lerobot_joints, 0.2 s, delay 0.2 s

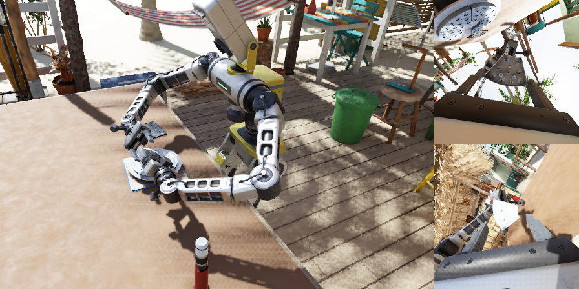R joints 58 37 -79 89 -13 39 -55, 451 33 171, 0 100 0, 64 0 -77, 80. L joints 55 56 -75 93 -11 54 -146, 439 97 185, 0 -100 0, 77 0 64, 90. Torso joints 363. Base. Camera 682 1039 873, -39 -73 -55, -89 45 4
{"right_j1.pos": 57.9, "right_j2.pos": 37.1, "right_j3.pos": -79.4, "right_j4.pos": 89.3, "right_j5.pos": -13.3, "right_j6.pos": 39.3, "right_j7.pos": -55.3, "right_grip.pos": 72, "left_j1.pos": 55.4, "left_j2.pos": 55.6, "left_j3.pos": -74.8, "left_j4.pos": 92.6, "left_j5.pos": -10.5, "left_j6.pos": 54.4, "left_j7.pos": -145.7, "left_grip.pos": 81, "t1.pos": 362.9, "forward.pos": 0.0, "left.pos": 0.0, "turn_left.pos": 0.0}

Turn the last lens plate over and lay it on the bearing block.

{"right_j1.pos": 58.8, "right_j2.pos": 35.7, "right_j3.pos": -80.8, "right_j4.pos": 89.6, "right_j5.pos": -12.0, "right_j6.pos": 36.9, "right_j7.pos": -56.3, "right_grip.pos": 72, "left_j1.pos": 55.4, "left_j2.pos": 55.6, "left_j3.pos": -74.8, "left_j4.pos": 92.7, "left_j5.pos": -10.5, "left_j6.pos": 54.4, "left_j7.pos": -145.6, "left_grip.pos": 72, "t1.pos": 362.6, "forward.pos": 0.0, "left.pos": 0.0, "turn_left.pos": 0.0}
